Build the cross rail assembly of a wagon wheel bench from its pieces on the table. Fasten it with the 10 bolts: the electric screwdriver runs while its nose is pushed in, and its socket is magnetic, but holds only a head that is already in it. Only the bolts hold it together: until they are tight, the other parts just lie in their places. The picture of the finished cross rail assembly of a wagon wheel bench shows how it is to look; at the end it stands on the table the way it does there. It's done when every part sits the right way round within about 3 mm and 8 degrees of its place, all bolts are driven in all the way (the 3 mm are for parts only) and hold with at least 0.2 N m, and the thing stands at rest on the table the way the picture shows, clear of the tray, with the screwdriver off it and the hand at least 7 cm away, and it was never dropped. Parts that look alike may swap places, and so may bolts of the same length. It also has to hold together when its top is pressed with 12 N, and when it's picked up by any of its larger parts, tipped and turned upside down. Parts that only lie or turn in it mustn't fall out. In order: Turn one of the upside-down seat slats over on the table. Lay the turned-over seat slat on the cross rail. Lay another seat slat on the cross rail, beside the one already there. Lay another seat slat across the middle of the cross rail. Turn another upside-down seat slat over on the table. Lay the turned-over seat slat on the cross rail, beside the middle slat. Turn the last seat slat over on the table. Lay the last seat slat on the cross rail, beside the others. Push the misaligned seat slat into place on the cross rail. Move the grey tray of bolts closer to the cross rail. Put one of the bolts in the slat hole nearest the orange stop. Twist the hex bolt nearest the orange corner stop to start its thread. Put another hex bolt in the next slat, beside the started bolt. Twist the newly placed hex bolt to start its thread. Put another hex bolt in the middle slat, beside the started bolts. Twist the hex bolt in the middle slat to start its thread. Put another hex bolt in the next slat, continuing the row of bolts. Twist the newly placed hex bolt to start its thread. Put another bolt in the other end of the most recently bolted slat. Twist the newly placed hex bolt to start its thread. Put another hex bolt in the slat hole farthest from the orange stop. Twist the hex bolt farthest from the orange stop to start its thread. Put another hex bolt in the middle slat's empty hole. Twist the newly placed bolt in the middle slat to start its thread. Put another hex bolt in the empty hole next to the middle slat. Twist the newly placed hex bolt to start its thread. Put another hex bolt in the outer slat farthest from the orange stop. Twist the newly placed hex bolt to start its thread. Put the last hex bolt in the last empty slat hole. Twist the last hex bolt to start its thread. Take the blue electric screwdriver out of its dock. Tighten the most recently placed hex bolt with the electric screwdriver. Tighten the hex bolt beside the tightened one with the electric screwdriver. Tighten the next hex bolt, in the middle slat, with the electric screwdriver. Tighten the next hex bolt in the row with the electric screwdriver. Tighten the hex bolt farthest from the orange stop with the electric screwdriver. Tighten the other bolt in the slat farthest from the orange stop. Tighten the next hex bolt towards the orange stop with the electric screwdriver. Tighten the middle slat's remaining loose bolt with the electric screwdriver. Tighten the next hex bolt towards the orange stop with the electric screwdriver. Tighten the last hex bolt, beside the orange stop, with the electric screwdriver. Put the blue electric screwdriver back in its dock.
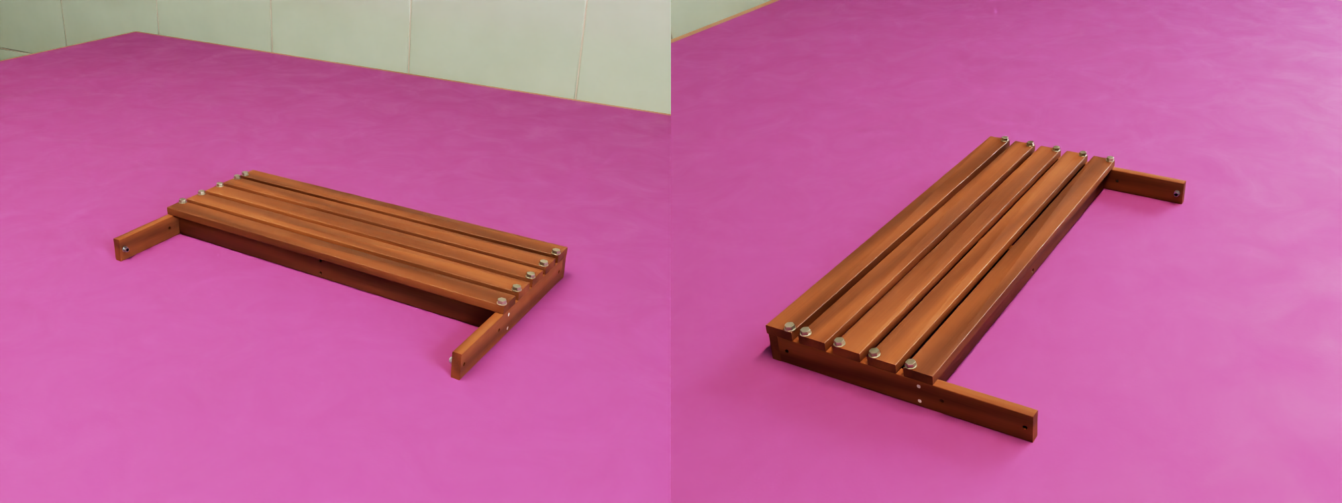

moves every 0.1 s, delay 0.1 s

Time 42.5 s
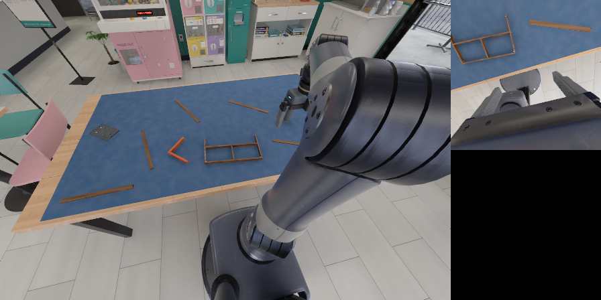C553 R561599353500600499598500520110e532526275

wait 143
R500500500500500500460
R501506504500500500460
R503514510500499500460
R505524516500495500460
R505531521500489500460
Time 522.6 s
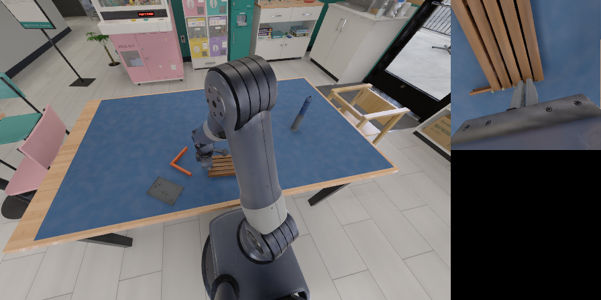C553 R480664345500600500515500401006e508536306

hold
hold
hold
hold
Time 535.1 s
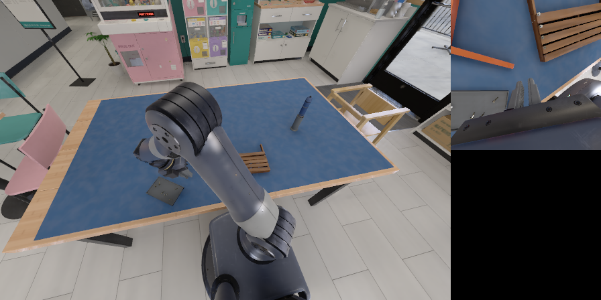C553 R459658331546589507585454527012e483545298

R490501493485464488500
R490501492484464487500
R490500492484464486500
R489500493483465485500
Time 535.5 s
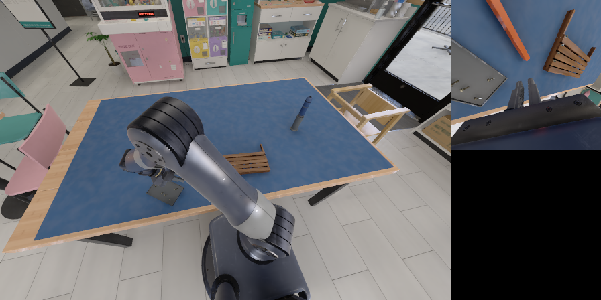C553 R454658328557581516546454576012e475550295

R489500493482467484500
R489500493482467483500
R489501492482467482500
R489503492481469481500
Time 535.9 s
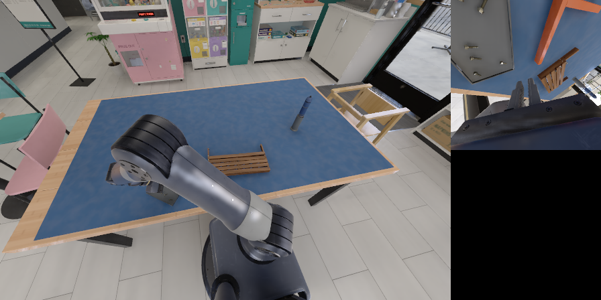C553 R449658325566571526490474596012e467557291

R489510493484476484500
R489518493489483488500
R493520495494491493500
R497518498
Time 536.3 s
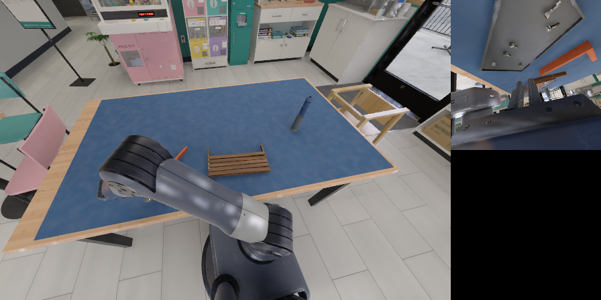C553 R444664322571562534457499590012e459567288

R500511500500499500500
R501504500
hold
hold
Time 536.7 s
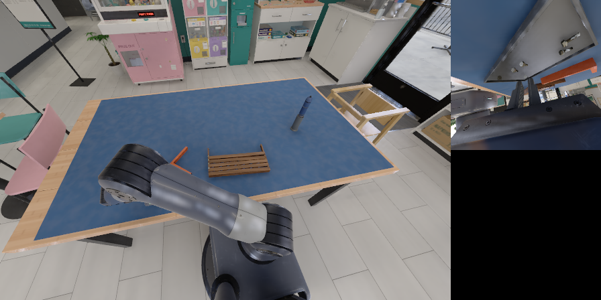C553 R444668321571561535455500589012e458569288

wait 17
R501500501
R501502502
R500503502
R500503501
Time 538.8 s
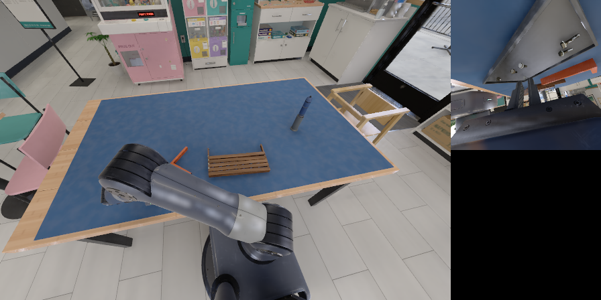C553 R443669322571561535455500589012e457569289

R501503500
R501503499
hold
R500501500
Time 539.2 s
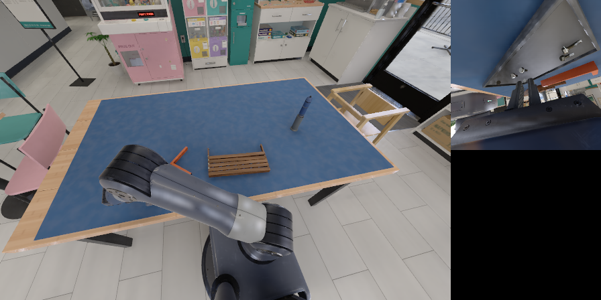C553 R443670322571561535455500589012e457570289

R501500500500500500497
hold
hold
R500499500500500500497
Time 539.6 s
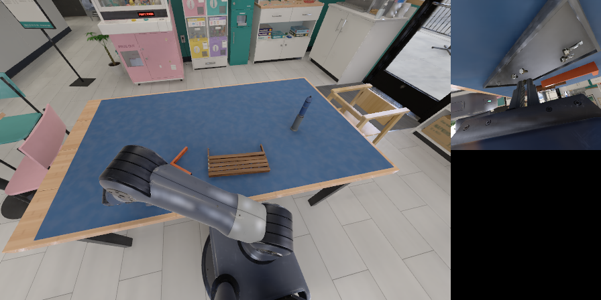C553 R443670322571561535455500589008e457570289

hold
hold
hold
hold
hold
hold
hold
hold
R501500500
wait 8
R502497500
R504488501
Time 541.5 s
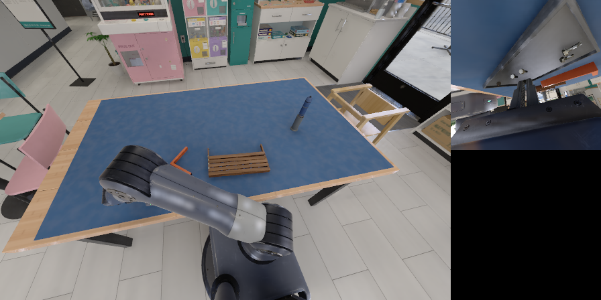C553 R443670322571561535455501589006e457570289

R510480502500500501500
R522477505499501503500
R534479508498502505500
R542485510497503509500
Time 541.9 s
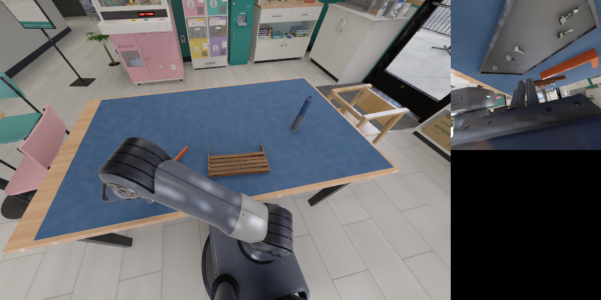C553 R450662324569564534456500590006e466558290

R544492510497503512500
R546495511497504514500
R544497511496504514500
R543498511496504514500
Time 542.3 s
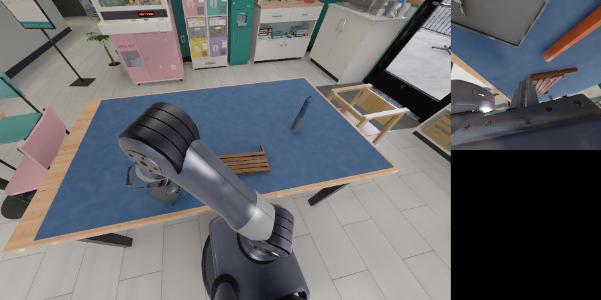C553 R470659329557577527461497592006e484543294

R544498511496505515500
R544498510496505515500
R545498511496504514500
R543498511496504514500
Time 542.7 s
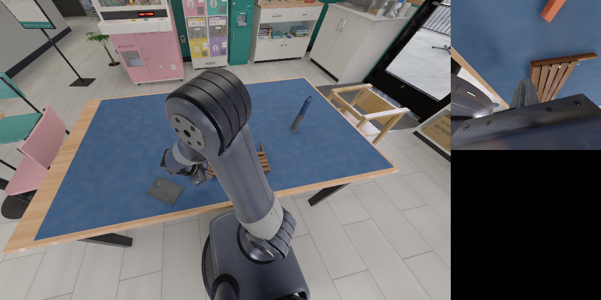C553 R489658334540590518469495595006e504534295

R544498512496504514500
R544497512497504514500
R542497512497504514500
R545496513496504514500
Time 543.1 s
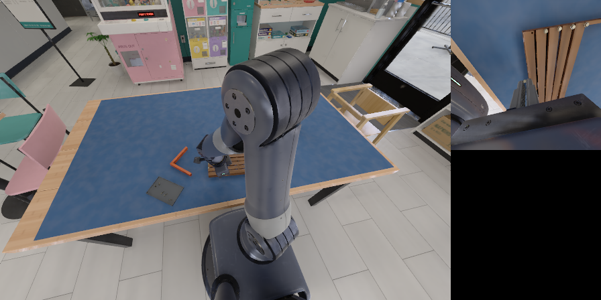C553 R507657336520598510476495597006e521528291

R545496512496504514500
R545496512497504514500
R544497512497504513500
R544497512496504513500
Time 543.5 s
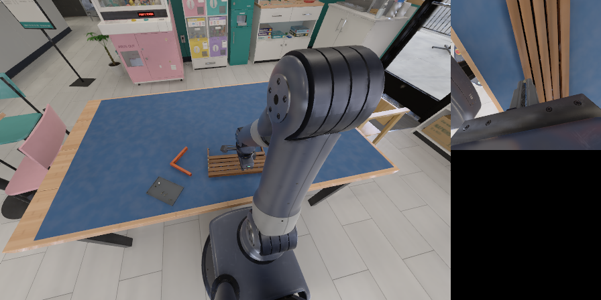C553 R527655342498600503483496598006e533527292

R545496512495504514500
R544496512496503513500
R543498512497503511500
R539504511498502507500
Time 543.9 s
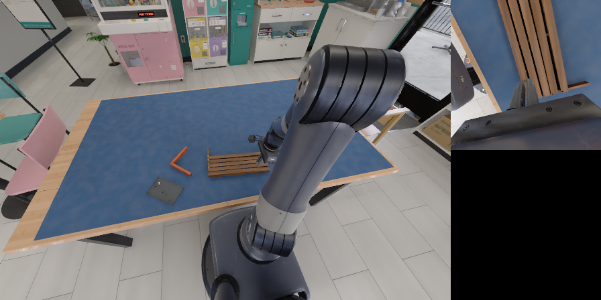C553 R546654347477597498489500599006e545531300

R532509508498501504500
R518514504
R507515502
hold
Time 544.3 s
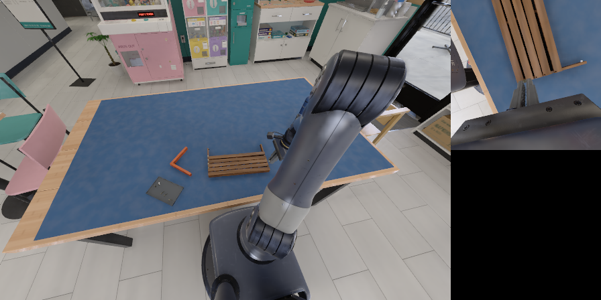C553 R557658350471596496491501600006e552535307

R500502500
hold
hold
hold
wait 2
